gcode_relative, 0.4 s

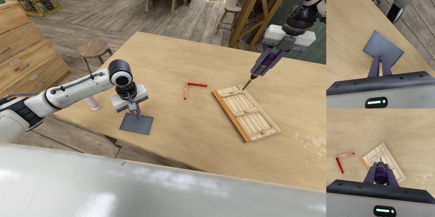R 623 -352 185, 2 -1 -100, -35 -94 0, 29. L 397 173 41, 1 0 -100, -64 77 0, 10. Base. Camera 140 10 531, 54 8 -84, 14 -99 0

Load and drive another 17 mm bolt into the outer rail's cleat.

T1 G91 G1 X2.2 Y-0.3 Z-2.0 A0.0 B0.0 C0.0 S0.0
T2 G91 G1 X0.0 Y0.0 Z0.0 A0.0 B0.0 C0.0 S9.9
